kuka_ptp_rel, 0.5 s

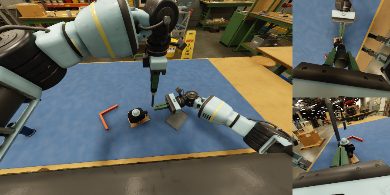R joints 66 39 -62 81 -37 61 -97, 480 -82 883, -14 98 -13, 99 14 0, 2. L joints 123 1 -82 78 -82 100 -12, 476 -60 1079, 0 0 -100, -100 0 0, 35. Torso joints 435. Base. Head -4 50. Camera 175 -5 1342, 64 -5 -77, -7 -100 0

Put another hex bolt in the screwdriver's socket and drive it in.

R: PTP_REL {A1 -0.31, A2 -0.74, A3 0.00, A4 0.50, A5 -0.07, A6 -1.17, A7 0.43}
R: GRIP(0.0)
L: PTP_REL {A1 0.01, A2 -0.02, A3 0.00, A4 -0.10, A5 0.00, A6 0.01, A7 -0.08}
L: GRIP(0.0)
